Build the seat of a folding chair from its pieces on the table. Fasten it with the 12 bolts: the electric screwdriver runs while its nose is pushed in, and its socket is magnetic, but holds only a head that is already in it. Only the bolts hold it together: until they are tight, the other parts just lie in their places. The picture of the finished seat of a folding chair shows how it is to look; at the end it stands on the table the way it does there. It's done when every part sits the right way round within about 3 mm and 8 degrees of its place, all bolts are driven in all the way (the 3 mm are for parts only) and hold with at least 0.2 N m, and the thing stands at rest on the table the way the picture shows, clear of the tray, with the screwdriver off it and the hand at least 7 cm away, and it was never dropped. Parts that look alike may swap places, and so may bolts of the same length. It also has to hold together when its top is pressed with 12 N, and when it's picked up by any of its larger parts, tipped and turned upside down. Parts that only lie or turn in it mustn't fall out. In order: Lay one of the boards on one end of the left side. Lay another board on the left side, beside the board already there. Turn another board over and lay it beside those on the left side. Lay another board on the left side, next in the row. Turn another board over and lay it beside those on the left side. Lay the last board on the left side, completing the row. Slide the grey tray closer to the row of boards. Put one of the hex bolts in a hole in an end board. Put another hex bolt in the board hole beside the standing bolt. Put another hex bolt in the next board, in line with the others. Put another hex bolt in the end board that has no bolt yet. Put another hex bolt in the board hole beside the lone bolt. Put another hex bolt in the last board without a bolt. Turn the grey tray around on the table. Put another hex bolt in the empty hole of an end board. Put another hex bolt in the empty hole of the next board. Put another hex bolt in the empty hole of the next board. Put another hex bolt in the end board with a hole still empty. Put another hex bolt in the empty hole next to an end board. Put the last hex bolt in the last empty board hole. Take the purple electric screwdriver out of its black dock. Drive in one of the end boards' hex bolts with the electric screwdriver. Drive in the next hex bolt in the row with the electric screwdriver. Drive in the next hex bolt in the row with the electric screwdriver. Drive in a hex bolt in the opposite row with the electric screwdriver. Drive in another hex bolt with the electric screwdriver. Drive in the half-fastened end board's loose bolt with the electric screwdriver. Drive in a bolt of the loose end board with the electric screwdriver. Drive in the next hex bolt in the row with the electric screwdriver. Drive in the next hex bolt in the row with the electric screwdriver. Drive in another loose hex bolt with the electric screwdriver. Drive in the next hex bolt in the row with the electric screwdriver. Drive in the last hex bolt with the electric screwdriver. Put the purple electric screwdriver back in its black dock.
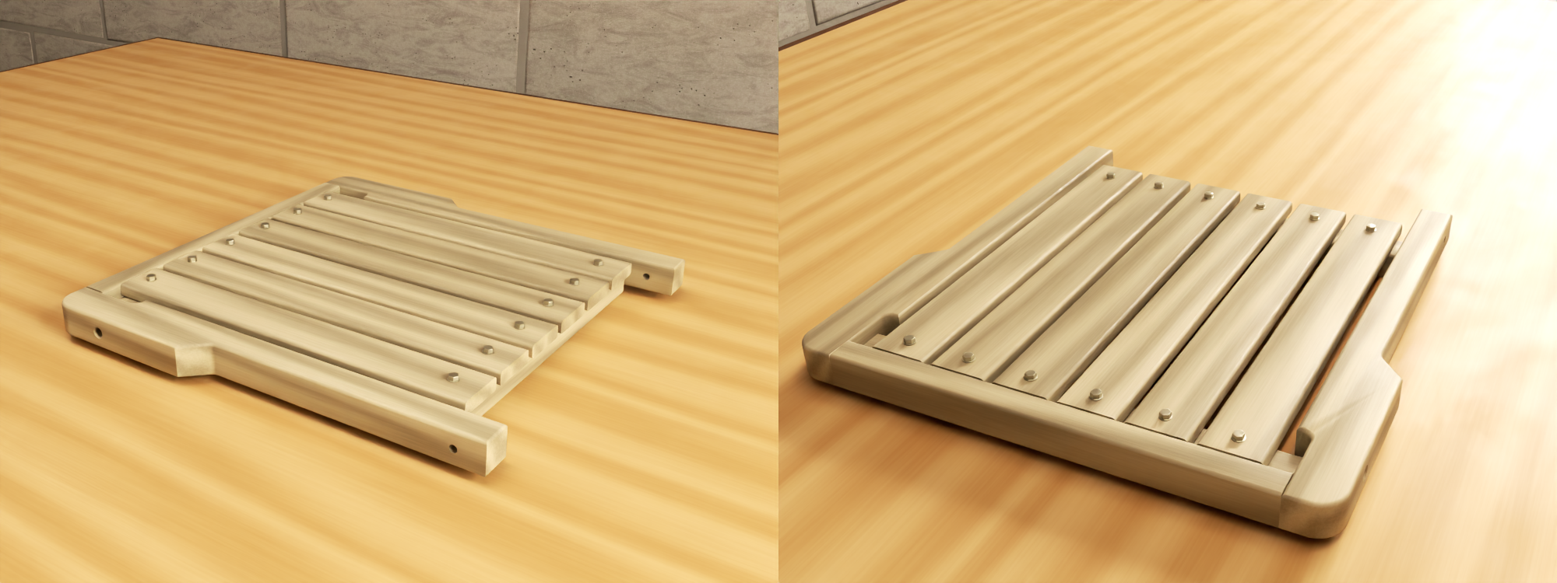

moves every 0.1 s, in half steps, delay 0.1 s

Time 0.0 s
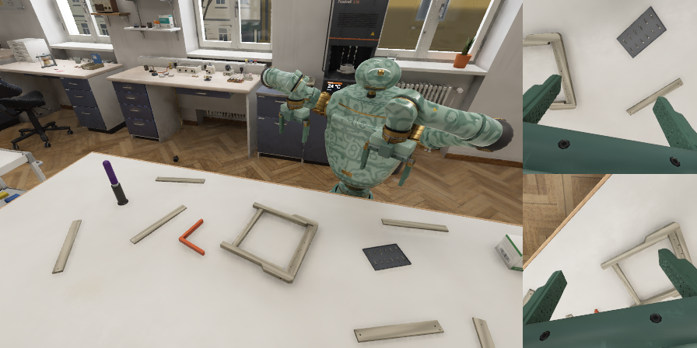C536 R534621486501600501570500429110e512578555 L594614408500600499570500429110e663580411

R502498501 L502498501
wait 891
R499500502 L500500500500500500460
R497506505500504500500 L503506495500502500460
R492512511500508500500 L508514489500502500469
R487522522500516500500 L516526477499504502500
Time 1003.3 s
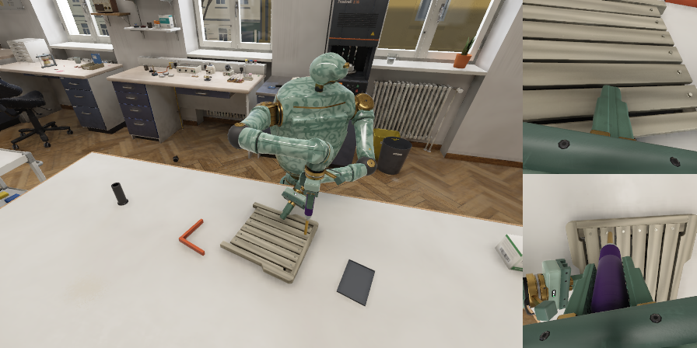C536 R546655420502600500468500405030e482605456 L523696443443556440427500569000e624663495

R504510505
R502510501
R500510500
R500514500
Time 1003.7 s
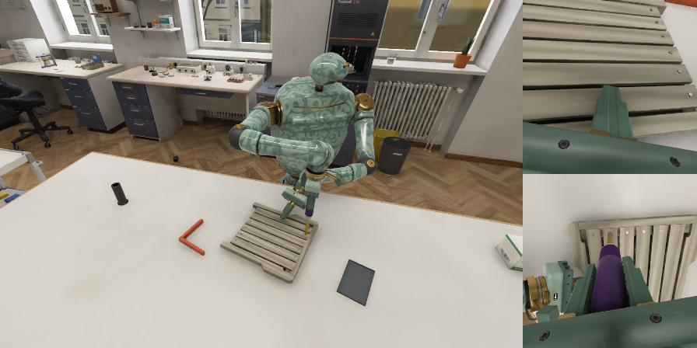C536 R546657421501600500468500405030e482606455 L523696443443556440427500569000e624663495

hold
hold
hold
hold
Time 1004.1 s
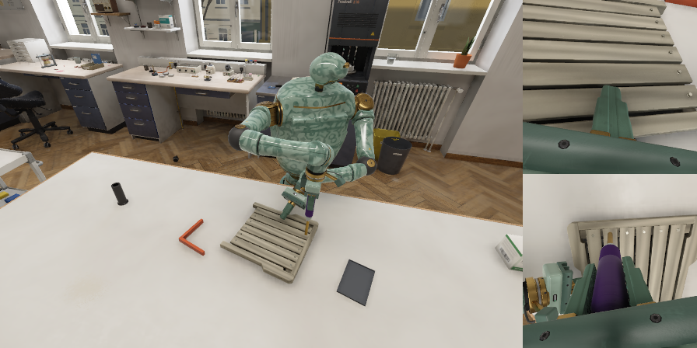C536 R546658421501600500468500405030e483606455 L523696443443556440427500569000e624663495

R500510500
hold
hold
R500510500
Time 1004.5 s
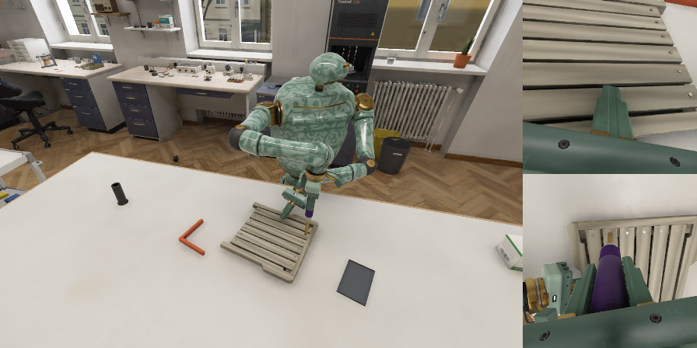C536 R546658421501600499468500405030e483606455 L523696443443556440427500569000e624663495

hold
hold
hold
R500510500
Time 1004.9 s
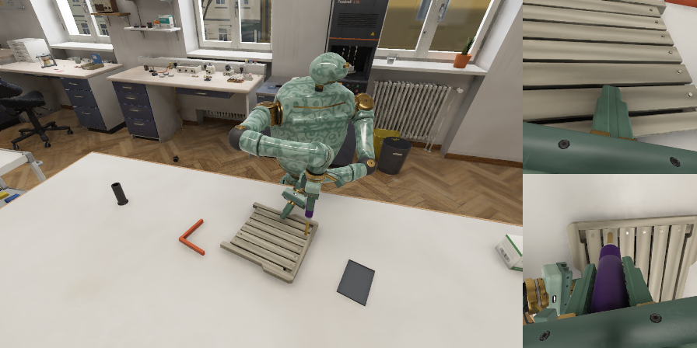C536 R546659421501600499468500405030e483606455 L523696443443556440427500569000e624663495

hold
hold
hold
hold
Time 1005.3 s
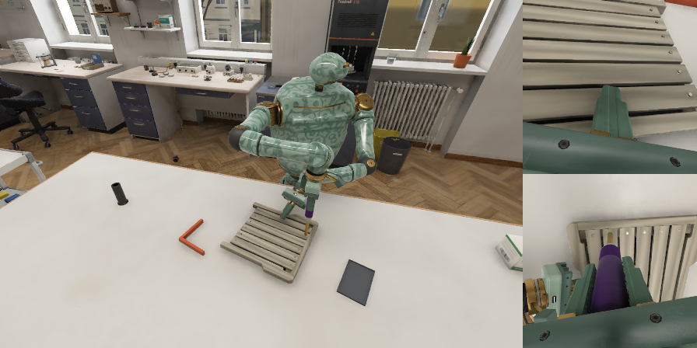C536 R547659421501600499468500405030e483606455 L523696443443556440427500569000e624663495

Re499486502
hold
hold
hold
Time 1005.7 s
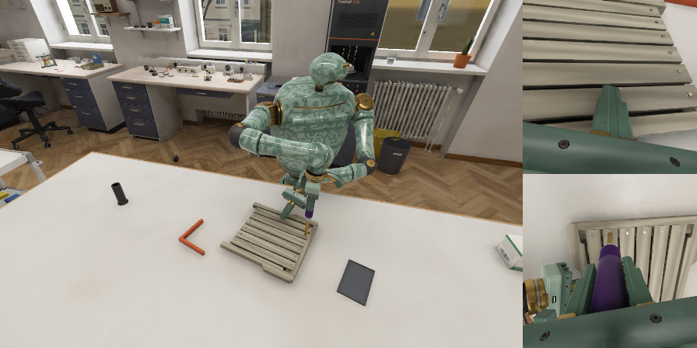C536 R546659421501600499468500405030e483604456 L523696443443556440427500569000e624663495

hold
hold
hold
hold
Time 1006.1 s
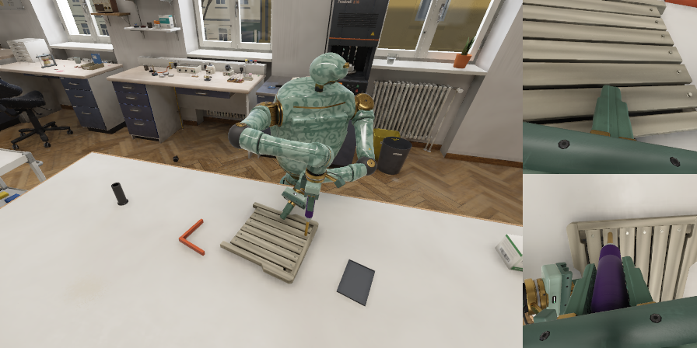C536 R547659421501600499468500405030e483604456 L523696443443556440427500569000e624663495

hold
hold
hold
R500510500
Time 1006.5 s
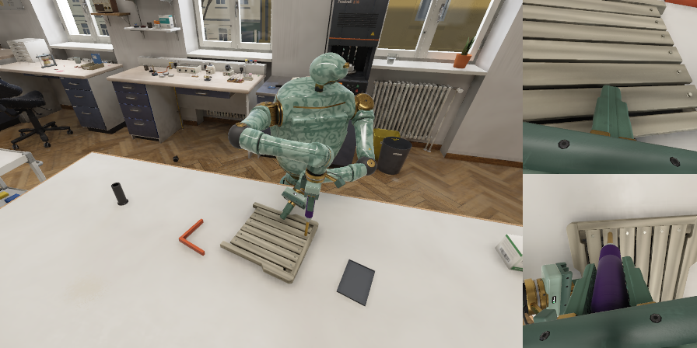C536 R547659421501600499468500405030e483604456 L523696443443556440427500569000e624663495

hold
hold
R500510500
hold
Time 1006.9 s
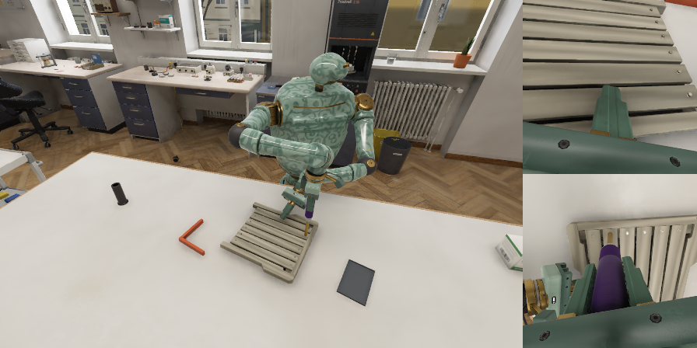C536 R547659421501600499468500405030e483604456 L523696443443556440427500569000e624663495

R500510500
hold
R498510499
R498512499
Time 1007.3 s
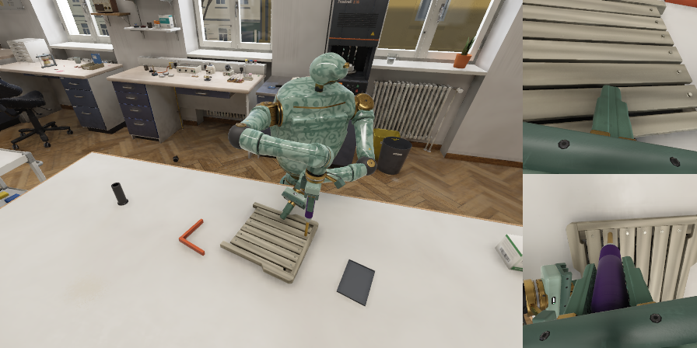C536 R546660421501600500468500405030e483604456 L523696443443556440427500569000e624663495

hold
R500510500
hold
hold
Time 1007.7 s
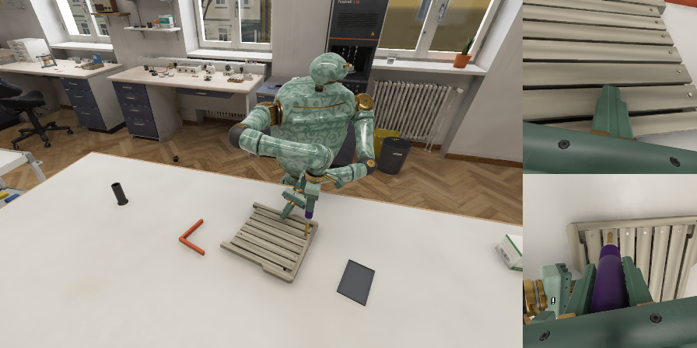C536 R546660421501600500468500405030e483605455 L523696443443556440427500569000e624663495

R500510500
R500512500
hold
hold
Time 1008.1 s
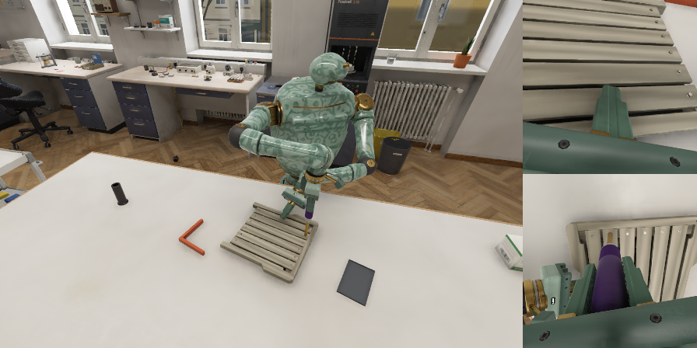C536 R547660421501600499468500405030e483605455 L523696443443556440427500569000e624663495

hold
hold
hold
R500510500
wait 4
R500512500
hold
hold
Re499492502
hold
hold
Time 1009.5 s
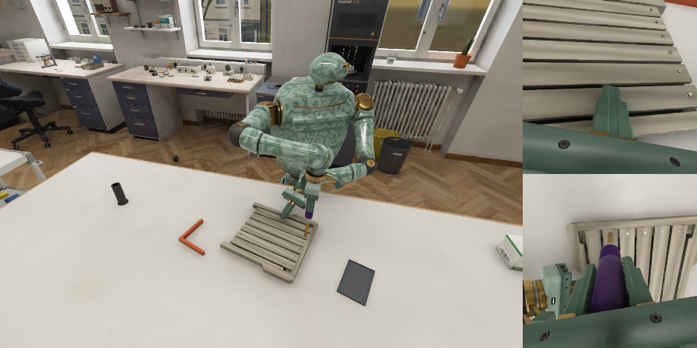C536 R546660421501600499468500405030e483603456 L523696443443556440427500569000e624663496

hold
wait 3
R498510499
hold
hold
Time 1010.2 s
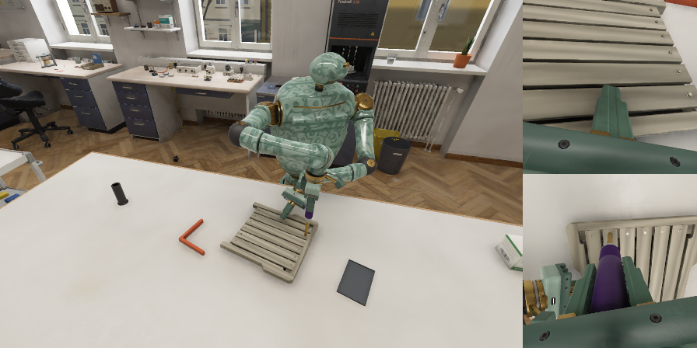C536 R546660421501600500468500405030e483603456 L523696443443556440427500569000e624663496

hold
hold
hold
hold
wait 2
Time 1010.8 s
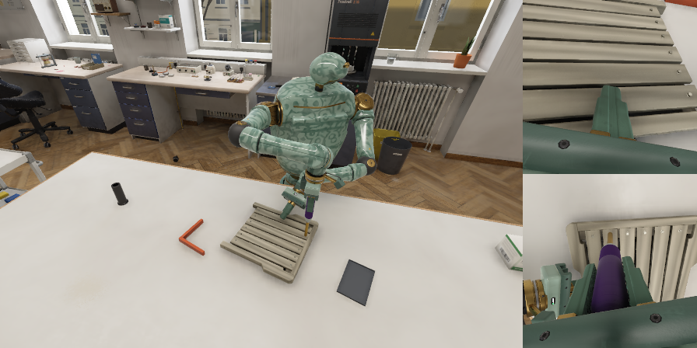C536 R546660421501600500468500405030e483603456 L523696443443556440427500569000e624663496

hold
hold
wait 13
R499508502
R499502502
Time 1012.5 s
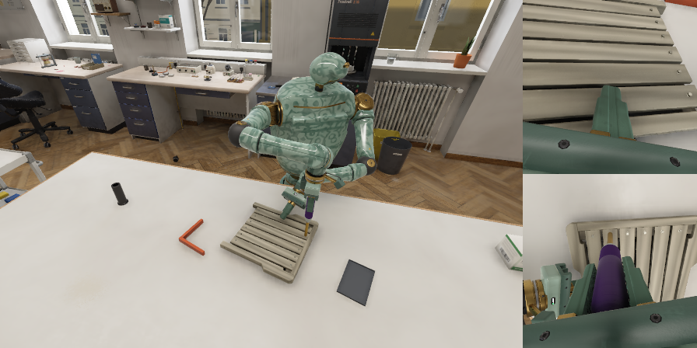C536 R546660421501600500468500405030e483603456 L523696443443556440427500569000e624663496

R499490502
R499480502
R499472504
R502466511
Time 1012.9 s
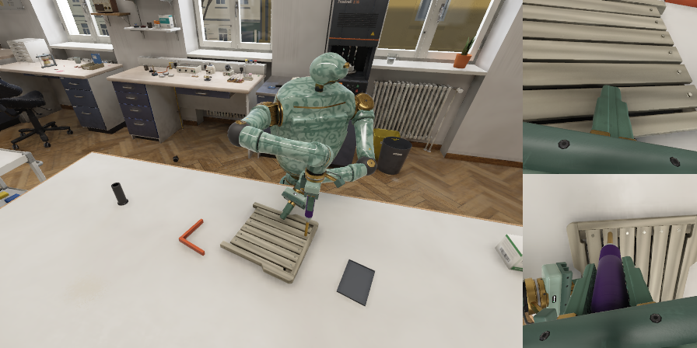C536 R546657421502600500468500405030e482601456 L523696443443556440427500569000e624663495

R507476517 L502510501
R511488522
R512496521 L502512501
R512498518
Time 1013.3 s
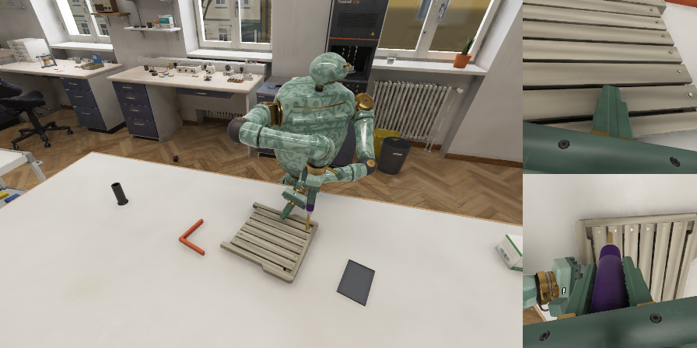C536 R548653425502600500468500405030e482599456 L523696443443556440427500569000e624663495

R506500512
hold
hold
hold
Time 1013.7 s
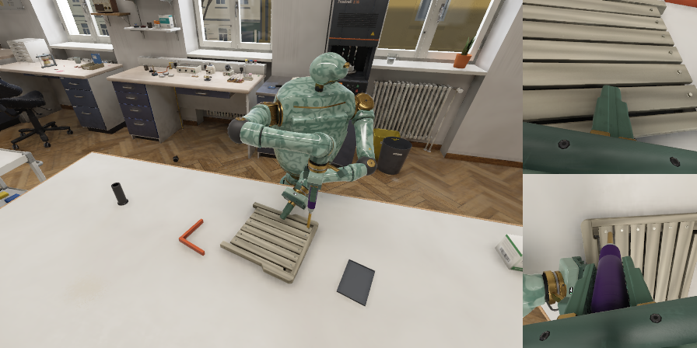C536 R549653427502600500468500405030e482599456 L523696443443556440427500569000e624663496

R500498500
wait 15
R502500501
R503504507
R506508512
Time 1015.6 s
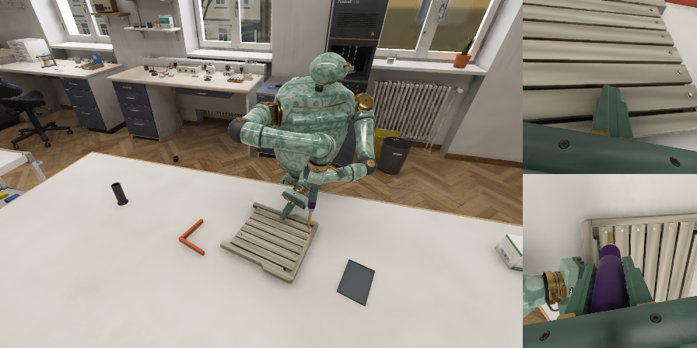C536 R550654428502600500468500405030e483599456 L523696443443556440427500569000e624663496

R506510512
R506510509
R502510504
R502510501
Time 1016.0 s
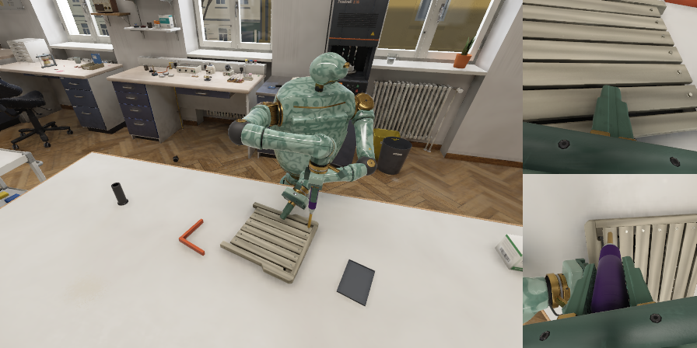C536 R551657429502600500468500405030e483601456 L523696443443556440427500569000e624663496

R500512500
R499512502
R499508502
hold
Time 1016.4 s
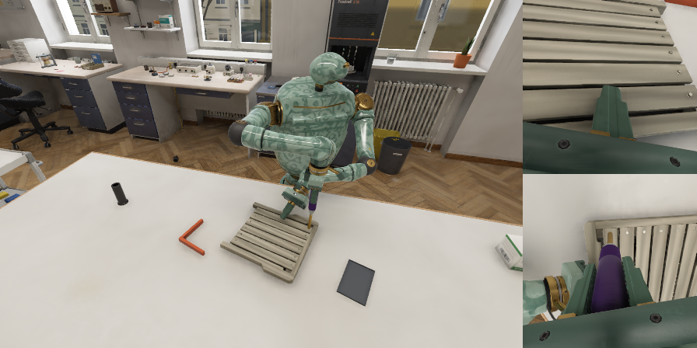C536 R551658430502600499468500405030e483602456 L523696443443556440427500569000e624663496

R500508500
R500510500
hold
hold
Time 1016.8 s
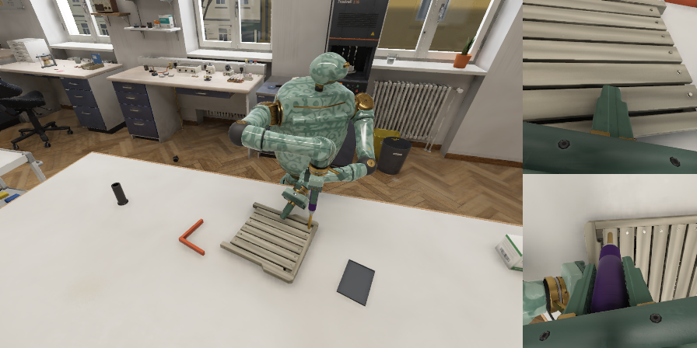C536 R551658429501600499468500405030e483602456 L523696443443556440427500569000e624663496

R497508500
R497510500501500498500
hold
R500510500
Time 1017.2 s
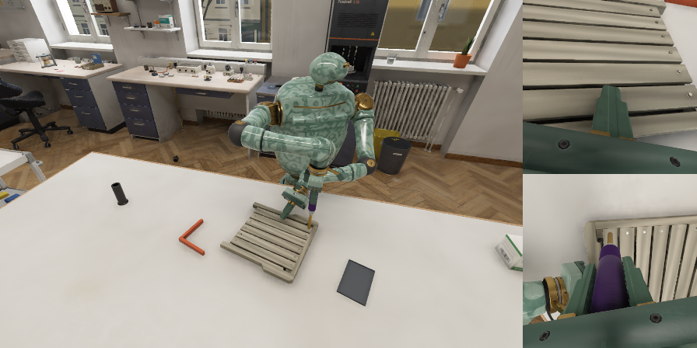C536 R551659429502600499468500405030e483602456 L523696443443556440427500569000e624663496

hold
hold
hold
hold
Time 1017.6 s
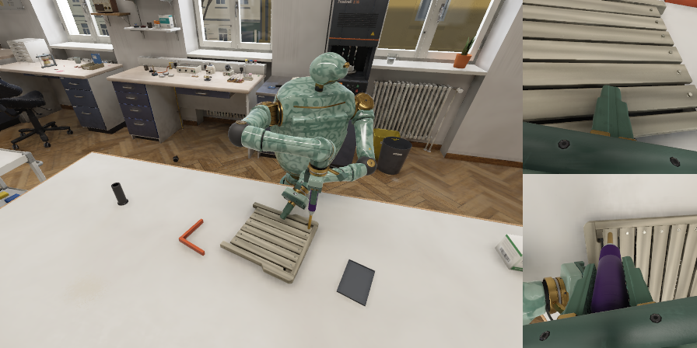C536 R551659429502600499468500405030e483602456 L523696443443556440427500569000e624663496

hold
hold
hold
hold
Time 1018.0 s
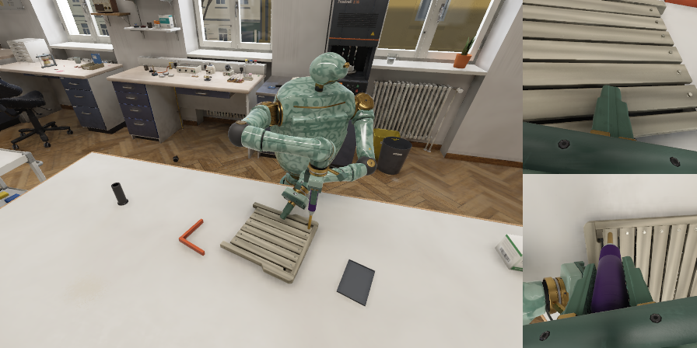C536 R551659429502600499468500405030e483602456 L523696443443556440427500569000e624663496

hold
hold
hold
hold
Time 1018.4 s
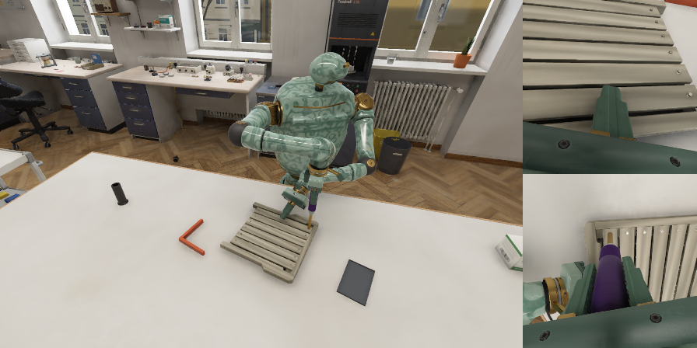C536 R551659429502600499468500405030e483602456 L523696443443556440427500569000e624663496

hold
hold
hold
hold
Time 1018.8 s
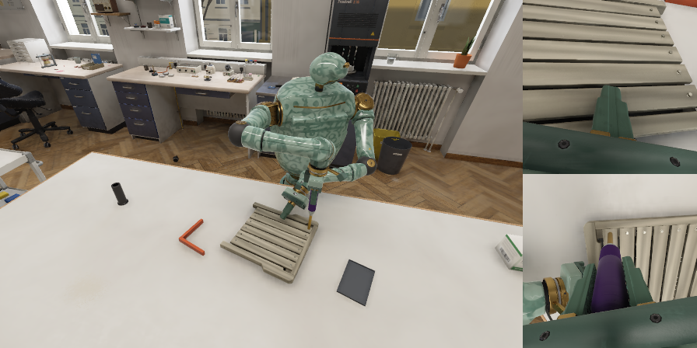C536 R551659429502600499468500405030e483602456 L523696443443556440427500569000e624663496

R500508500
R500510500
hold
hold
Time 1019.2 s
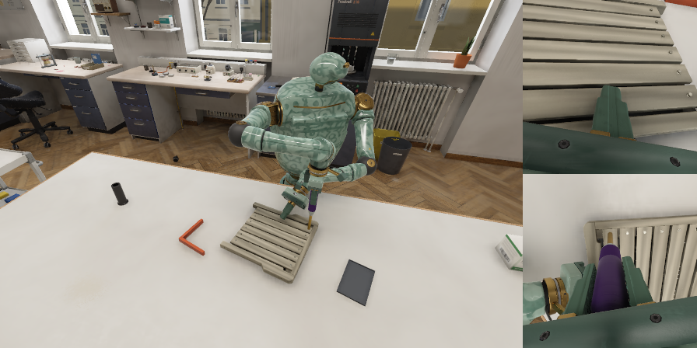C536 R551659429502600499468500405030e483603456 L523696443443556440427500569000e624663496

R500510500
hold
hold
hold
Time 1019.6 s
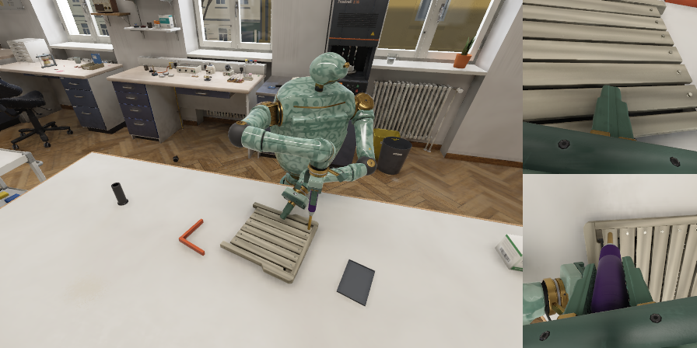C536 R551659429502600499468500405030e483603456 L523696443443556440427500569000e624663496

R499510502
hold
R500510500
hold
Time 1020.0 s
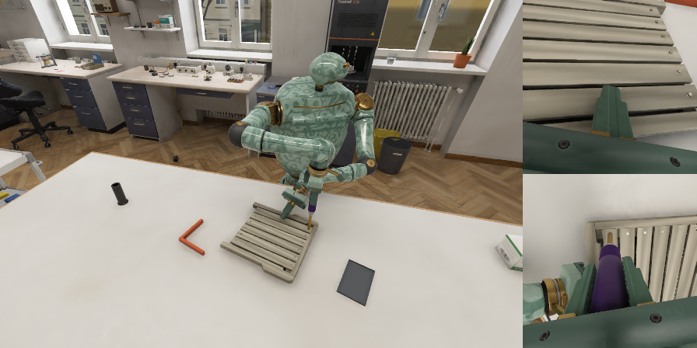C536 R551660430502600499468500405030e483603456 L523696443443556440427500569000e624663496

hold
hold
R500510500
hold
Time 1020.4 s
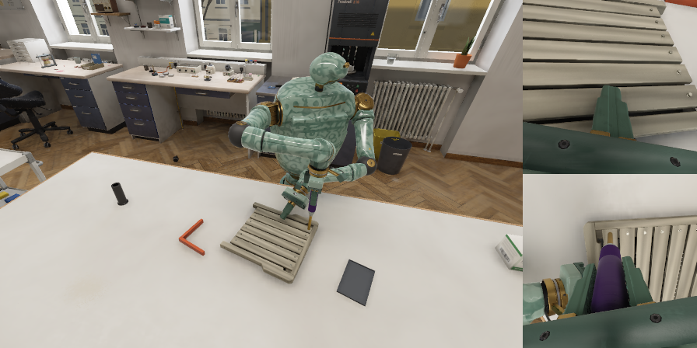C536 R551660429502600499469500405030e483603456 L523696443443556440427500569000e624663496

hold
R497510500501500498500
hold
R500512500
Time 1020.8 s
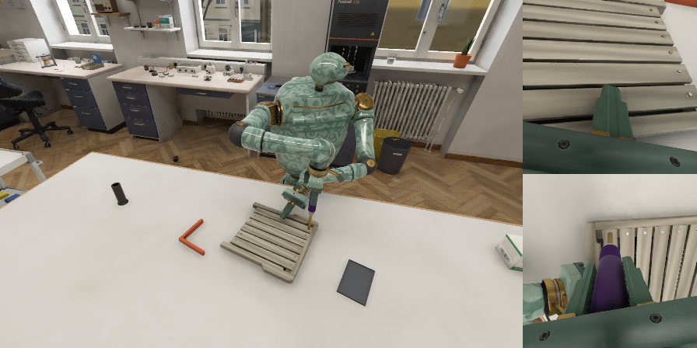C536 R551660430502600499468500405030e482603456 L523696443443556440427500569000e624663496

hold
R500510500
hold
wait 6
Re500498500
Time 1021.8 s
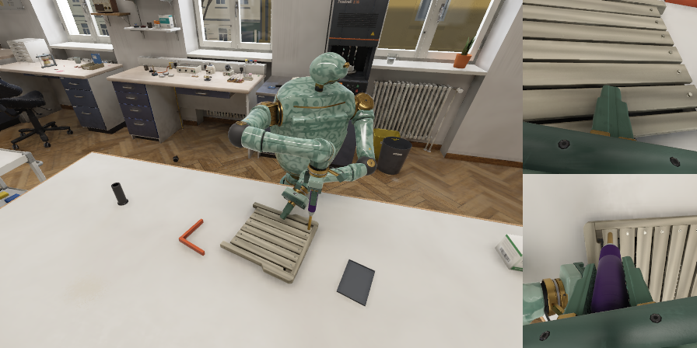C536 R551660430502600499468500405030e483603456 L523696443443556440427500569000e624663496

hold
hold
hold
hold
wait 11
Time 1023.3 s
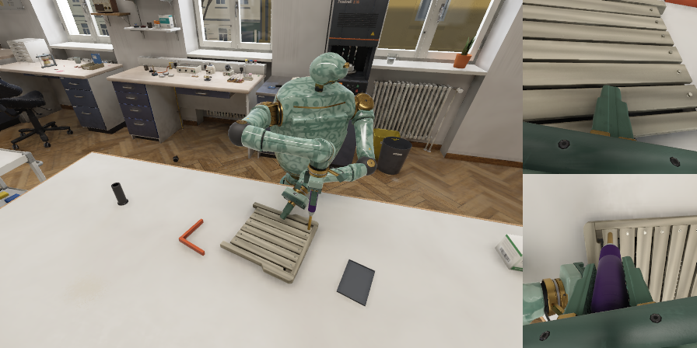C536 R551660429502600499468500405030e483602456 L523696443443556440427500569000e624663495

hold
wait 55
Le499496494
Le500476478
Le502454465
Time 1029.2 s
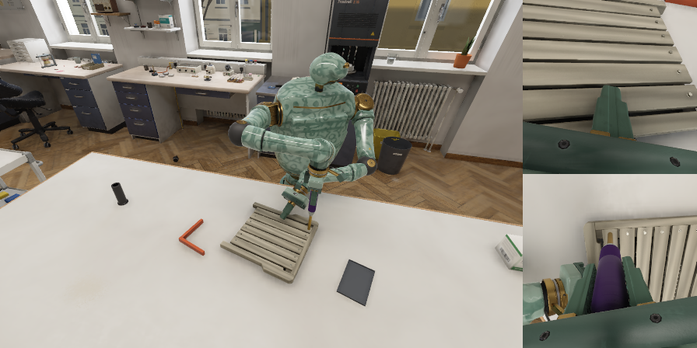C536 R551660430502600499468500405030e483602456 L523696443443556440427500569000e625661494

Le497444462
Le494440464
Le492444470
hold
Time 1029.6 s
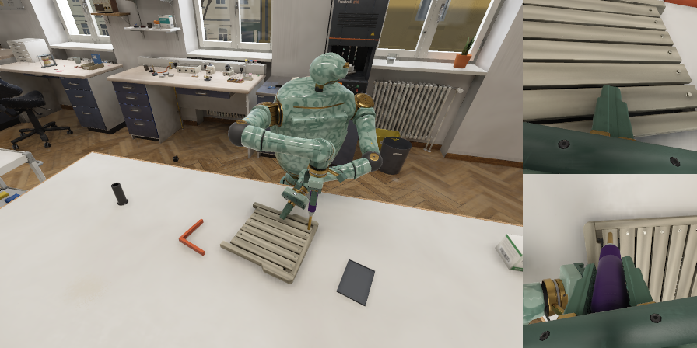C536 R551660430502600499468500405030e483602456 L523696444443556440427500569000e624649486

hold
hold
L502512501
hold
hold
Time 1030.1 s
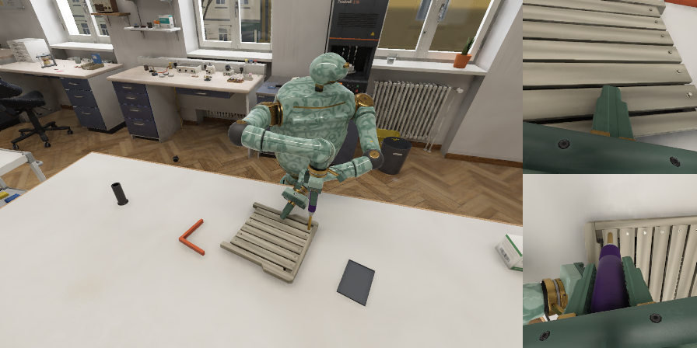C536 R551660429502600499468500405030e483602456 L523696443443556440427500569000e624648486

hold
hold
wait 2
R500506500
R500498500
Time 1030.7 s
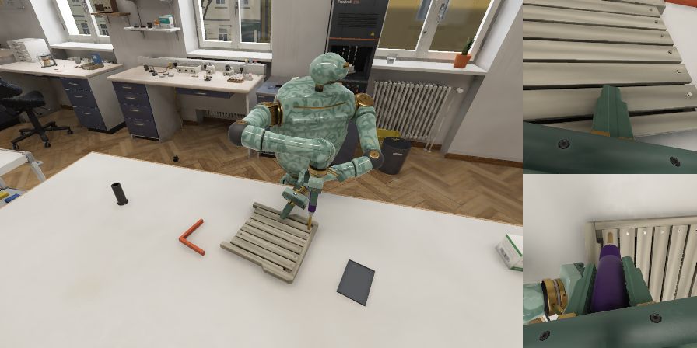C536 R551660429502600499468500405030e483602456 L523696443443556440427500569000e624648486

R499486502
R499476502
R499462502
R499456502
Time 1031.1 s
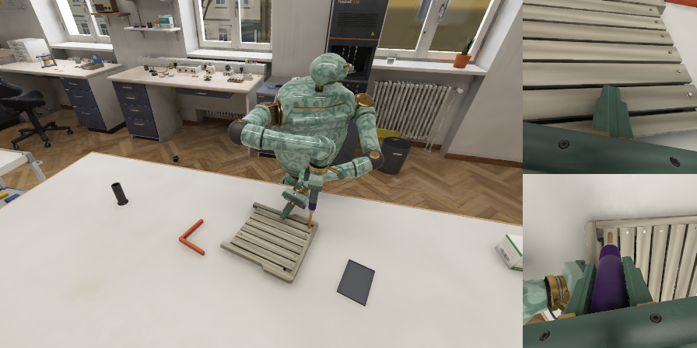C536 R551655430502600500468501405030e482599456 L523696443443556440427500569000e624648486

R500458500 L502506501
R500464500 L502498501
R498474499 L502482501
R500482500 L503464502501498498500
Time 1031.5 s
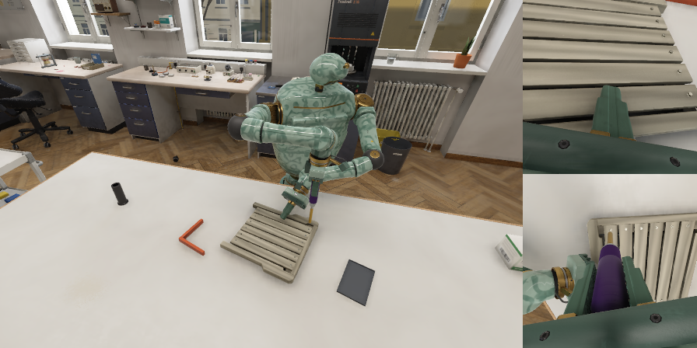C536 R551648429502600500468501405030e483595457 L524695443444557440427500569000e625647485

L517452504504490498500
L531452507507482497500
L552458512508470496500
L571466518511460495500e524498500
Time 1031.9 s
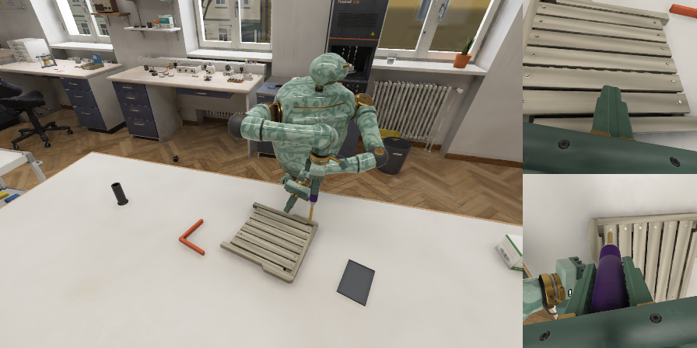C536 R551647429502600500468501405030e483595457 L530685445453561436419499558000e628643483

L590478521515450496500
L606490520517442493500
L613496523518438491500
L614496526518438491500
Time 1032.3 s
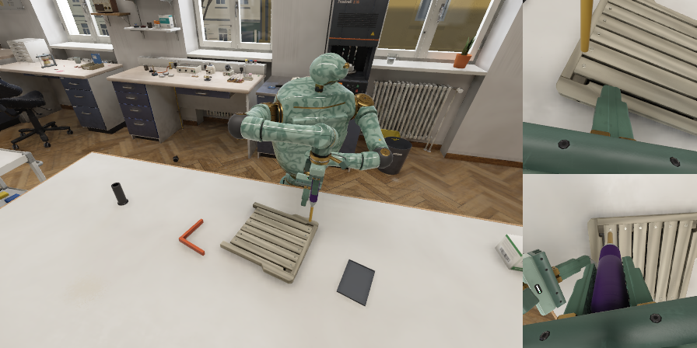C536 R551647429502600500468501405030e483595457 L552682449482570431403497522000e634646485

L614496526517438493500
L613496527519436494500e521510508
L613496530519436497500e535462488
L614496533517438500500e551408472
